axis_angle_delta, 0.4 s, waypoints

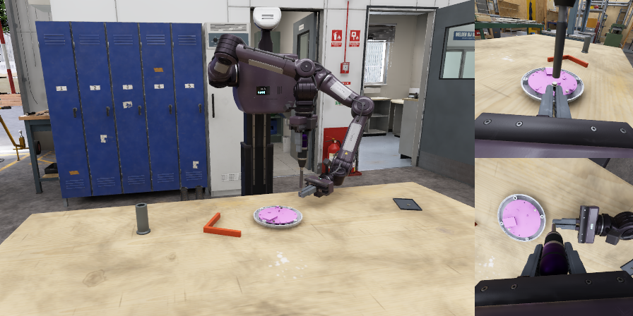R 492 23 1014, 0 0 -100, -50 86 0, 34. L 487 30 831, 42 -89 -16, -91 -42 0, 3. Base. Camera 1615 -442 1273, -95 18 -24, 19 98 -2

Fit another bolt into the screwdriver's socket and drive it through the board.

right position: 0.1 -0.1 -1.0; rotation: 0.07 -1.00 0.06 0.1; gripper: 0.0
left position: -0.1 0.0 0.0; gripper: 0.0
base: 0.0 0.0 0.0
